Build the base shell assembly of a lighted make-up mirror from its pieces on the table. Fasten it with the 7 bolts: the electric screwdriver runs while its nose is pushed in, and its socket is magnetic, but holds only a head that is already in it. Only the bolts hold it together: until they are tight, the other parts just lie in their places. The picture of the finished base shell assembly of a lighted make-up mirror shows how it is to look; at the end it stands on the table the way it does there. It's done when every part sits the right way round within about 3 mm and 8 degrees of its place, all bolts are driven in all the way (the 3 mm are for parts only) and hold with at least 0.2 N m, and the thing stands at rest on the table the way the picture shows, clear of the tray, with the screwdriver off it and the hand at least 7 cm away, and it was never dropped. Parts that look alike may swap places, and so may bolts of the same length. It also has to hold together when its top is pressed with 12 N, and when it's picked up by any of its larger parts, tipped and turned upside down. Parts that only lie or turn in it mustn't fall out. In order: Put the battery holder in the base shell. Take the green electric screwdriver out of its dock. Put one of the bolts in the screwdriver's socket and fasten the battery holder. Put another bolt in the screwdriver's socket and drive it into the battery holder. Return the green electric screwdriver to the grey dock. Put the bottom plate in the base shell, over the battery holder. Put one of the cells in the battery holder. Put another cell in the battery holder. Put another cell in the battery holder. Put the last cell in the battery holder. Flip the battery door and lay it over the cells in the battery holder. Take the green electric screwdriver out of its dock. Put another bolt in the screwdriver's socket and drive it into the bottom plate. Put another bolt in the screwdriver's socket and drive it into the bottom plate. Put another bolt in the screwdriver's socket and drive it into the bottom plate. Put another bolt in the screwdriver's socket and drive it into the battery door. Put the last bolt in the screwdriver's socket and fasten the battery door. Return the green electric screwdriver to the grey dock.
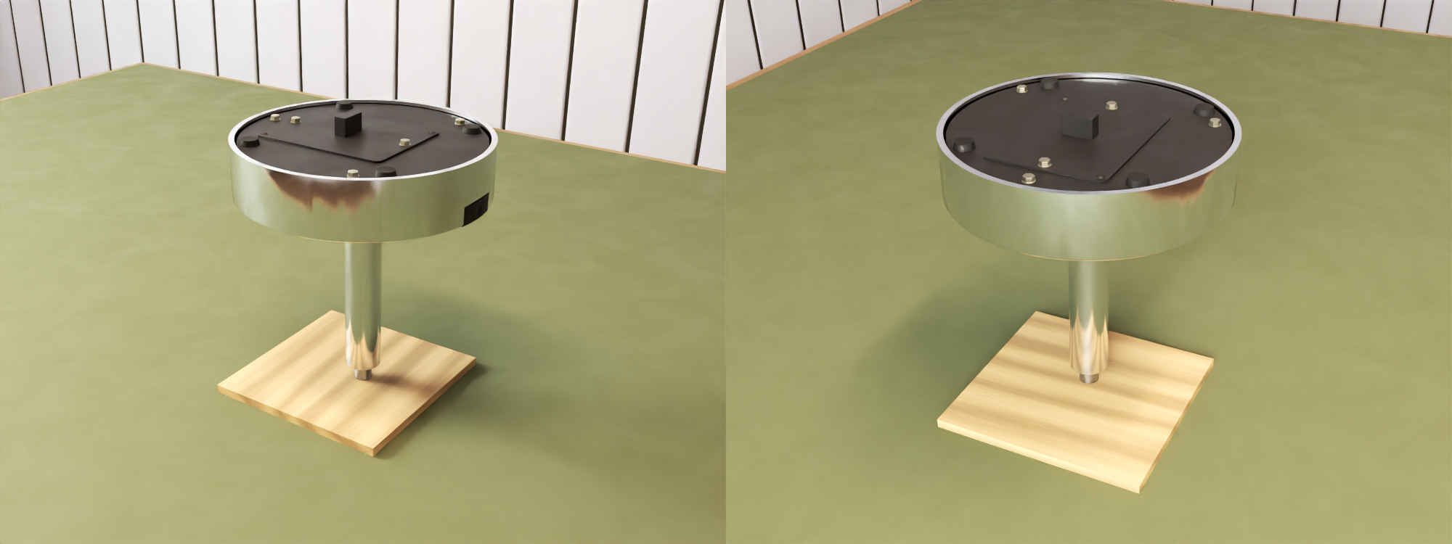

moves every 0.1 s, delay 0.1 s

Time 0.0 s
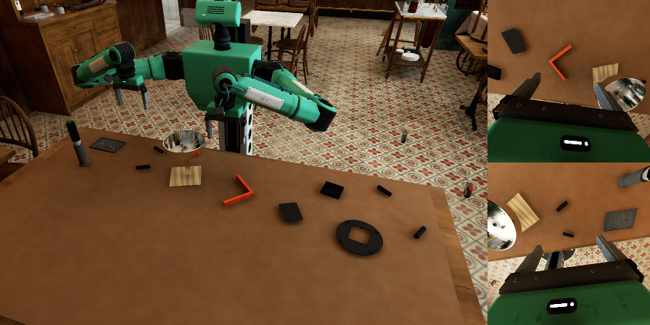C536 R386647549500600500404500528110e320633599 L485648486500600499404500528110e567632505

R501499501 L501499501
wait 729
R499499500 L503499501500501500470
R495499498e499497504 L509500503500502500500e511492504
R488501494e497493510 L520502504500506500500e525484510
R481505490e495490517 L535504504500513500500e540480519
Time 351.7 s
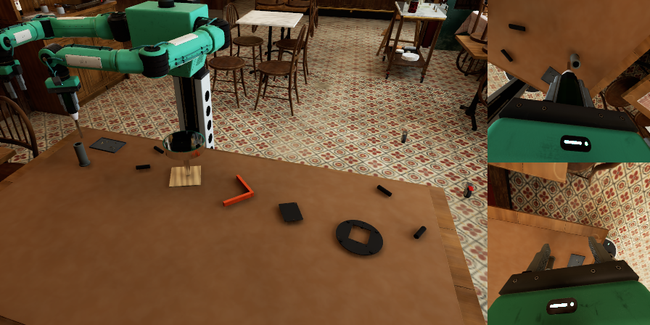C536 R252646576501600500490500600078e251597669 L321649543501600499402501482033e415598542

R501499501 L487507503
L496502500
hold
hold
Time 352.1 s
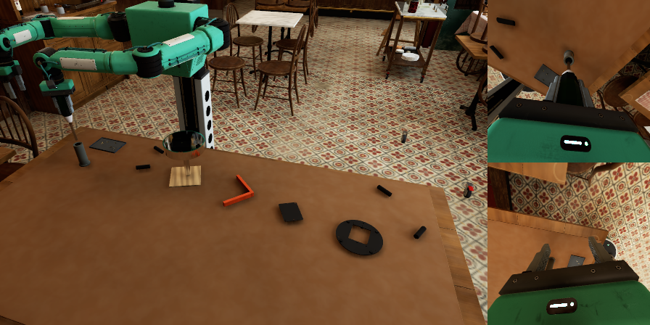C536 R251646576500600500490500600078e251597669 L318651544501600499402500482033e411599545

hold
hold
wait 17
L502500500
L502506499500500501500
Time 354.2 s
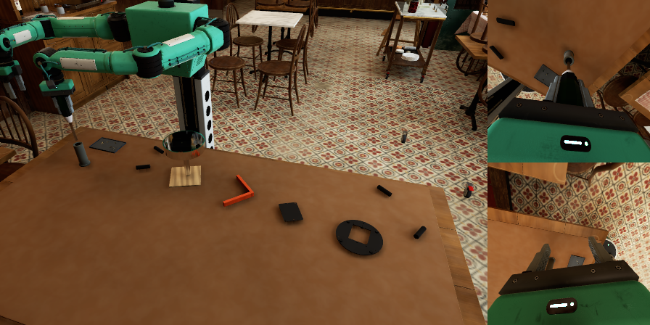C536 R251646576500600500490500600078e251597669 L318652543501600499402501482033e411599545

L503515499
L503527500
L502535500
L501539500
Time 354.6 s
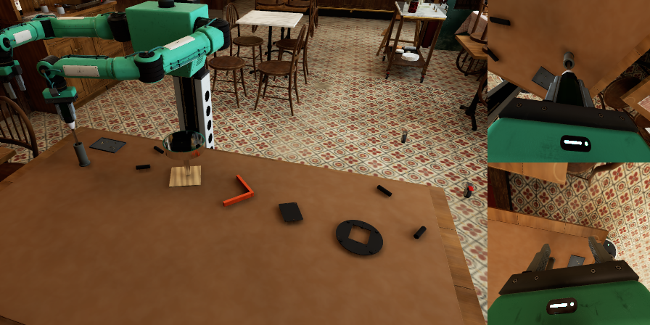C536 R251646576500600500490500600078e251597669 L318663543500600499402500482033e412606545

L501536500e496518506
L502529501
L503522501
L503516501
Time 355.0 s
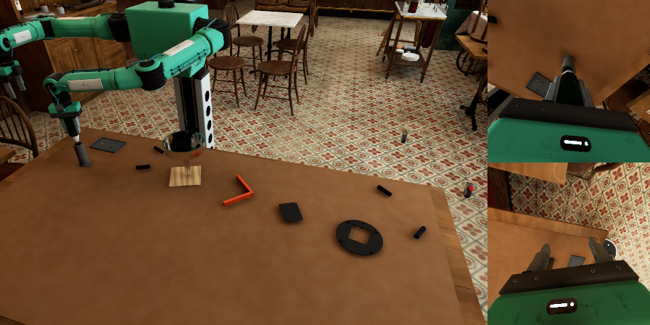C536 R251646576500600500490500600078e251598669 L318677543500600499402500482033e411613547

L503511501
L502506502
L502503501
hold
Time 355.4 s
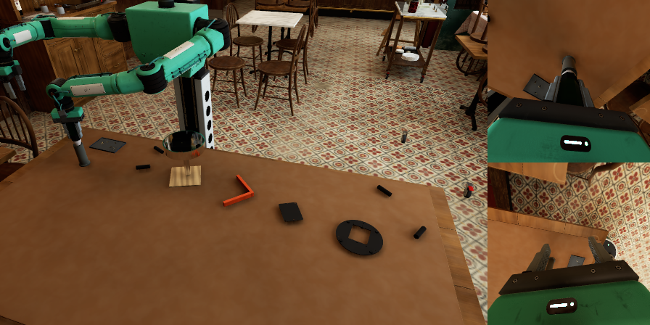C536 R251646576500600500490500600078e251598669 L318681543499600499402499482033e412615547

hold
hold
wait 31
L503500500499500499520
hold
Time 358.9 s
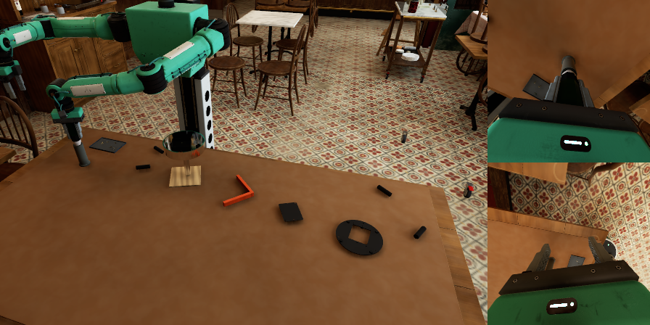C536 R251646576500600500490500600078e251598669 L318681543500600499402499482045e412615547

L502499501500500500500
hold
hold
L501495501
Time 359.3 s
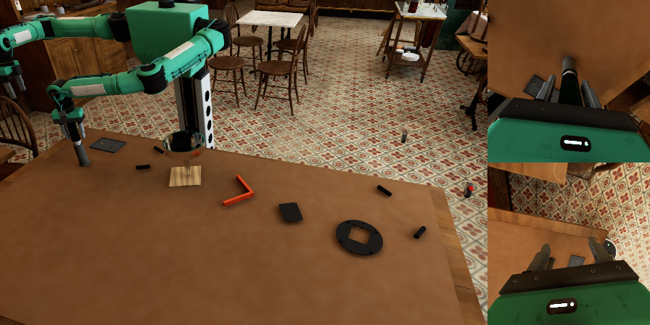C536 R251646576500600500490500600078e251598669 L318681543500600499402499482053e412615547

L501489501
L502480501
L502471501e499484497
L502464500
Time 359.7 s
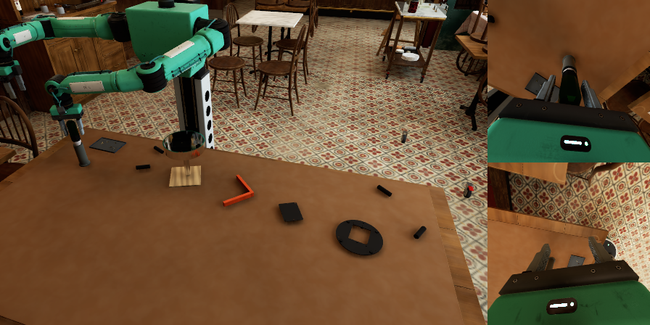C536 R251646576500600500490500600078e251598669 L318674543500600499402499482053e412611546

L501460501
L500461502
L501465501
L501473501
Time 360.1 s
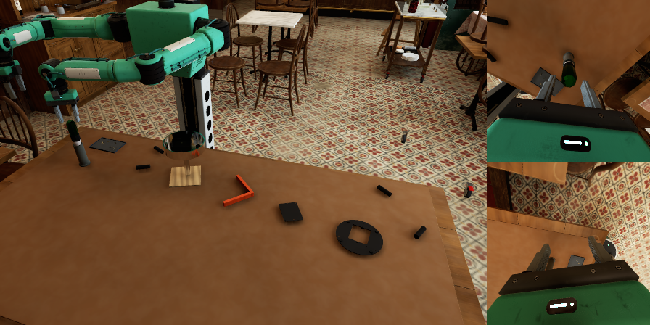C536 R251646576500600500490500600078e251598669 L318657543500600499402499482053e412603544

L501482501e497488502
Re500499498 L501491501
hold
hold
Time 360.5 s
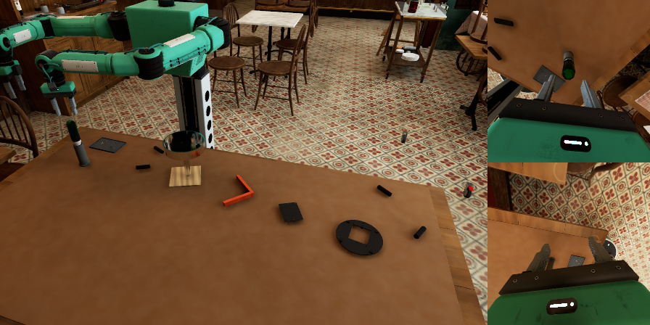C536 R251646577500600500490500600078e251598669 L318654543500600499402500482053e412601544

hold
L502499501
hold
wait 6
B499505499
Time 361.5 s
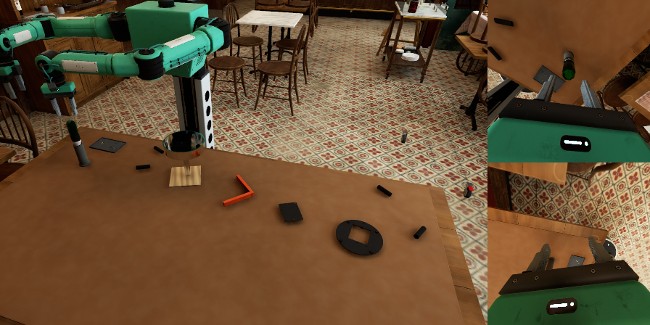C536 R251646576500600500490500600078e251597669 L318654543500600499402500482053e412601544

B498513496
B497523493
B495532491
B494540489
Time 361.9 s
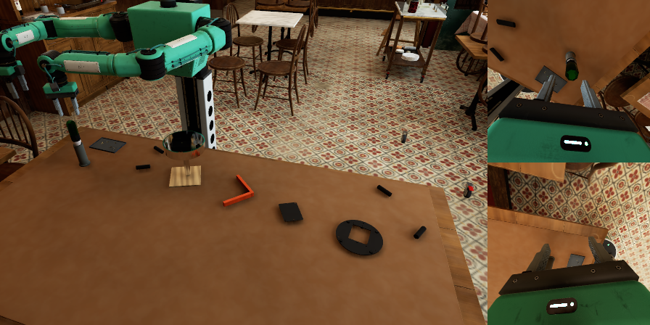C536 R257646578501600500492500600078e260597671 L323654543500600499401500483053e419601543

B493548487
B493555485
B492560483
B491565482
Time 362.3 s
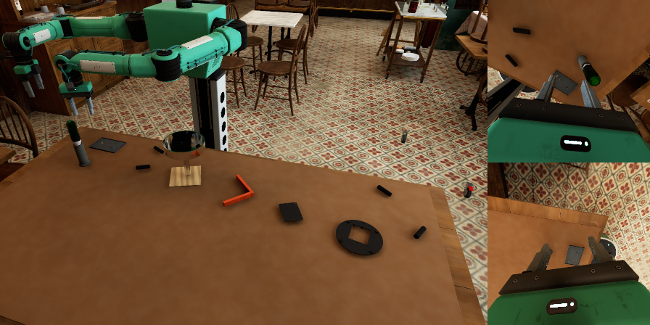C536 R275646581500600500496500600078e283597674 L340653544500600499401500487053e437601539

B490568481
B491570481
B491570481
B491569481
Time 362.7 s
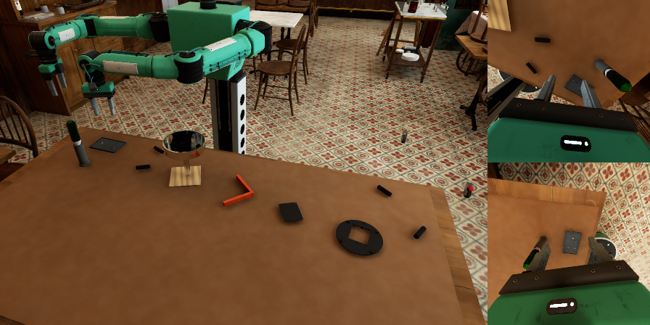C536 R303646584500600500502500600078e314597677 L366653543499600499400499494053e459601533

B491566481
B491562482
B492557484
B493552486
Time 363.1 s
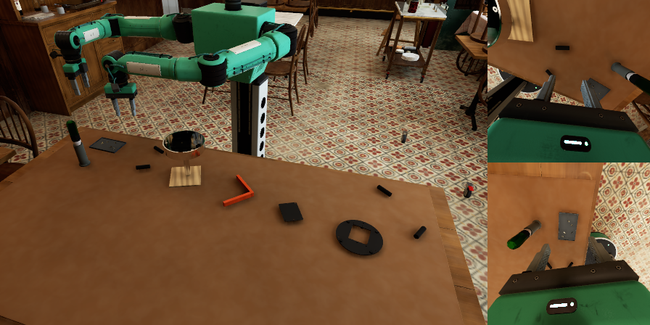C536 R324646586500600500507500600078e342597678 L384653542499600499400499498053e479601527

B494545488
B494537490
B496528492
B497519494
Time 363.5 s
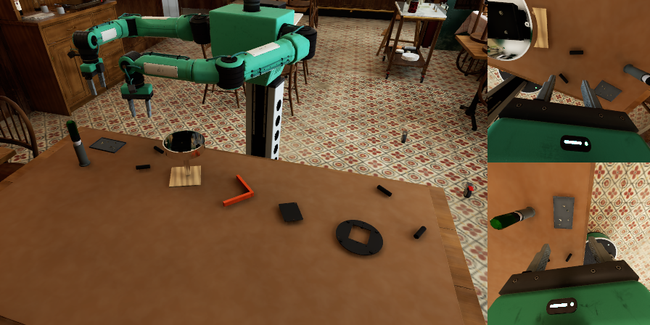C536 R339646586500600500510500599078e359597677 L398653540499600499400499502053e491601523

B499509497
hold
hold
hold
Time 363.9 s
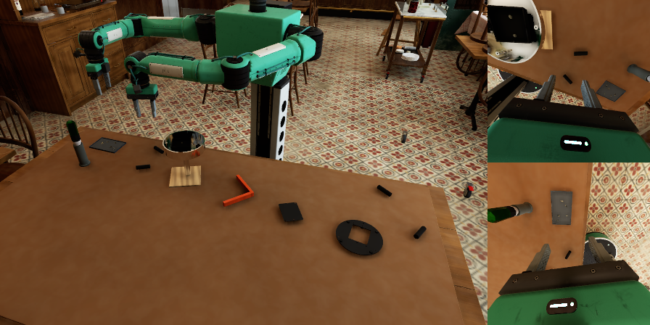C536 R342646587500600500511500599078e361597678 L400654540500600499400500503053e492601522

hold
hold
hold
hold
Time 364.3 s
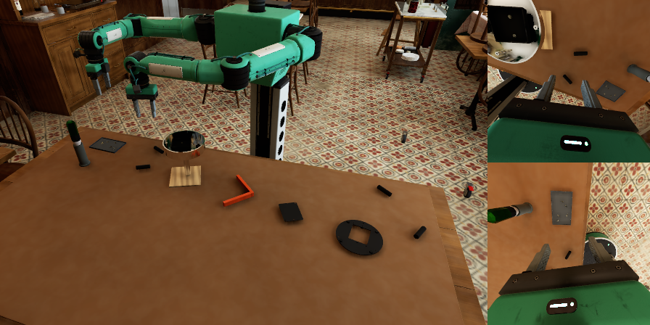C536 R342646586500600500511500599078e361597677 L401653540499600499400499503053e493601522

hold
hold
hold
hold
hold
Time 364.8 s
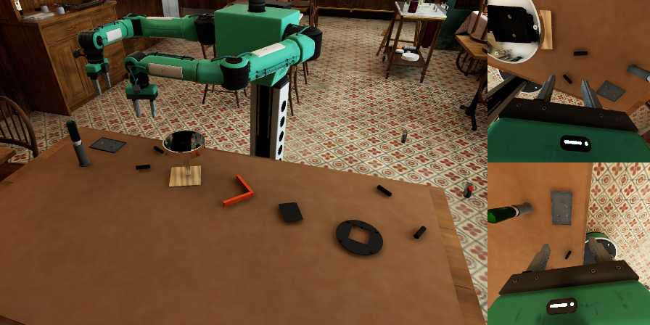C536 R342646586500600500511500599078e361597677 L400654540499600499400500503053e493601522

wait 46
R501499500500500500494 L502499500500500500490
R502500497 L505499499
R504502492500501500500 L511499497500501500500
R507507483500506500500 L522499490500504500500
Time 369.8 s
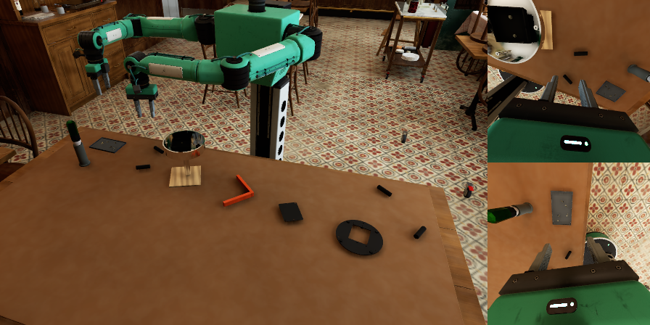C536 R342646585500600500511500599072e360598676 L401654540500600499400500503043e494601520

R510514474500512500500 L534501483500508500500
R513522467500517501500 L543502478500511500500
R515528465500521501500 L547503477500513500500e540503469
R514531465500522500500 L548504477501514500500
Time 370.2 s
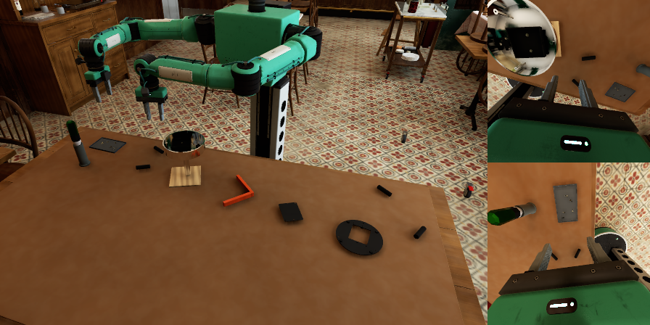C536 R347656572500600500534500594072e358602664 L418655531499600498402499518043e509602507

R512532467500522500500 L548505477501514499500
R511534468499522500500 L548507477500514499500e543504477
R510535467499523501500 L548507477500514500500
R510536468500523501500 L548507477500514500500
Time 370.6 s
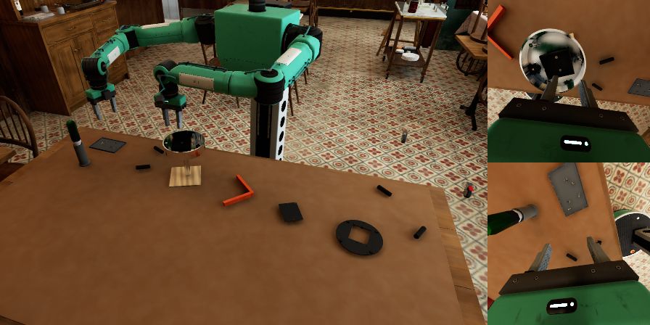C536 R351671557500600500563499577072e358609650 L438658521499600499408499538043e529604497

R511536469500522500500 L548508476500514499500
R511537471499522500500 L549509477500514499500e546502487
R510537471499522501500e508519466 L548509478500513499500
R510538471500522501500 L547508479500513499500
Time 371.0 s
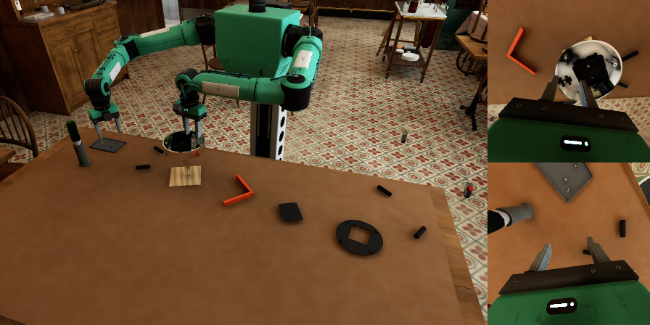C536 R355685546501600500583499556072e360618636 L456661512499600499416500554043e550605491

R510539472500522501500 L546507478500514500500
R509539475499521501500 L547509477501514500500
R508534477499518500500 L548509476500514500500
R506527483499513500500 L548510477500514499500
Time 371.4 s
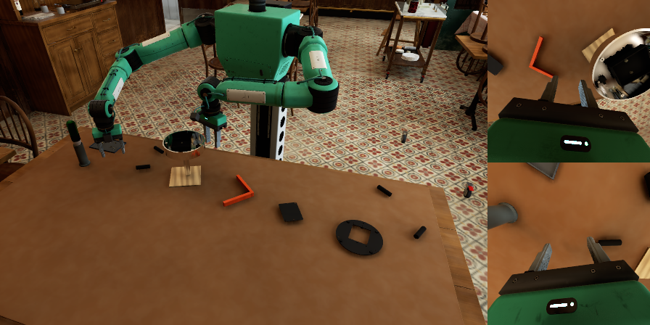C536 R358702534500600501596500527072e366626623 L475665502499600499429500570043e571606490

R504518490500507501500 L548510477500513499500
R501508496 L547510478500513500500e544498506
R501502498e502501494 L546511478500514500500
R500499500499500500500 L546511477500514499500
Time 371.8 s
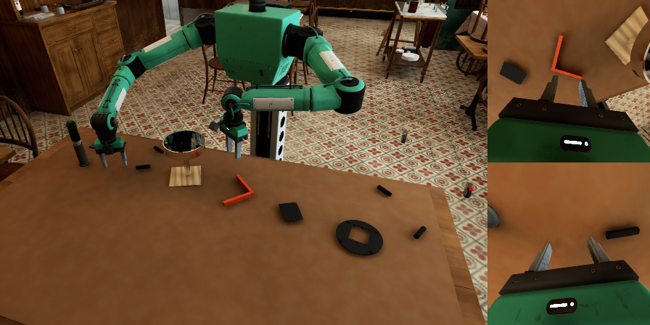C536 R359710530500600501598500518072e368629619 L498670491499600499447500585043e591606492

L547511476500513500500
R501500502 L548513477500513500500
L548512477500514500500
L547512478499514499500
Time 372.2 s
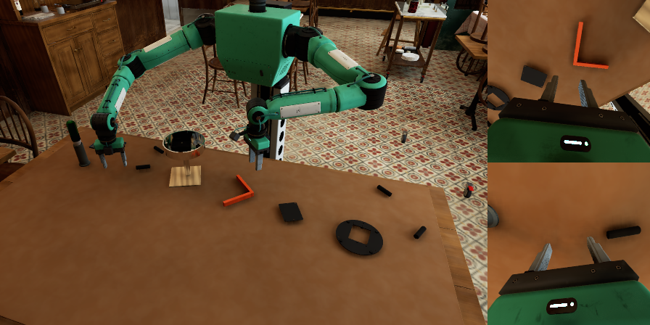C536 R359709530500600500598500518072e367629619 L515675482499600500463500593043e609606499

L547511478499514500500
L547511477500514500500e528496516
L548513476500514500500
L548514476500514499500
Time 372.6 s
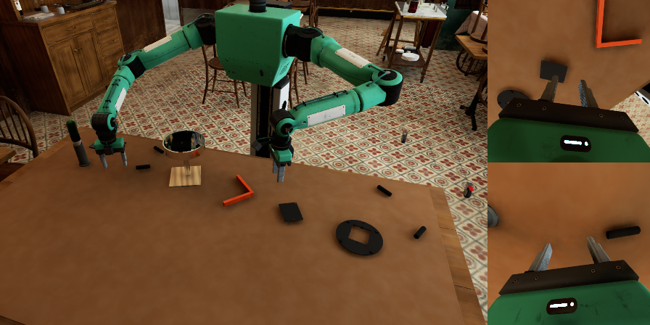C536 R359709530500600500598500518072e368628619 L538681470499600500485500599043e622604506

L547514477499513500500
L545513478499513500500
L544513479500514500500
L543513480500514500500
